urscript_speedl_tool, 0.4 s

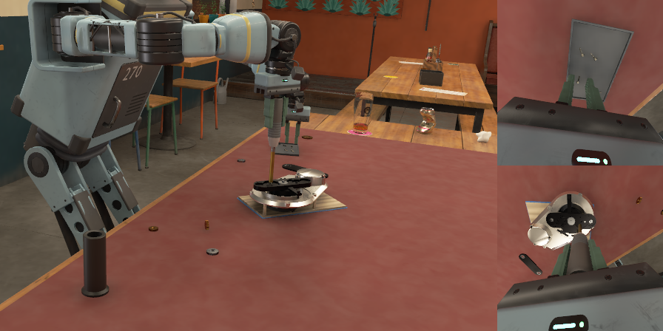R 84 306 1399, 0 100 0, -75 0 -66, 31. L 184 498 2002, 0 100 0, -99 0 13, 22. Base. Camera 532, 2 29 96, 100 -6 0

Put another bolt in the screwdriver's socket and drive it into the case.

speedl(in_tool([0.000, 0.000, 0.012, 0.00, 0.00, 0.00]), a=5) # right
rq_move(254) # right
speedl(in_tool([0.000, 0.000, 0.000, 0.00, 0.00, 0.00]), a=5) # left
rq_move(204) # left
set_base([0.000, 0.000, 0.000])
